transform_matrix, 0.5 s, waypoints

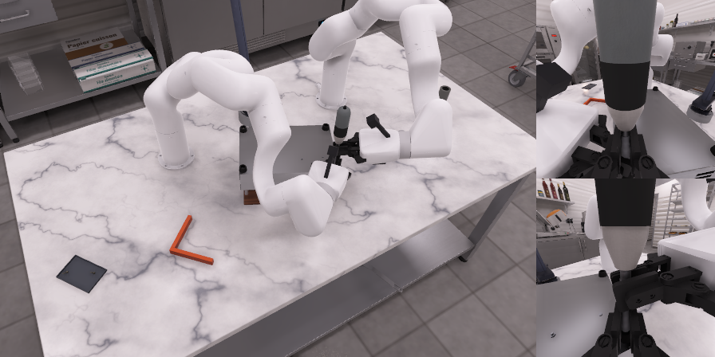R 490 12 197, -64 75 -17, 76 65 -1, 10. L 487 36 237, -57 -81 -17, -82 57 0, 10. Camera 1110 -552 1049, -58 33 -75, 49 87 0
right matrix: -0.106 0.762 -0.639 0.490 0.136 0.648 0.750 0.012 0.985 -0.008 -0.172 0.197; gripper: 0.010
left matrix: -0.098 -0.819 -0.566 0.487 -0.138 0.574 -0.807 0.036 0.986 -0.001 -0.169 0.237; gripper: 0.010

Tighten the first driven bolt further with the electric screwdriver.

right matrix: -0.105 0.762 -0.639 0.490 0.138 0.647 0.750 0.012 0.985 -0.010 -0.173 0.196; gripper: 0.025
left matrix: -0.099 -0.819 -0.565 0.487 -0.137 0.573 -0.808 0.036 0.986 -0.003 -0.169 0.237; gripper: 0.000
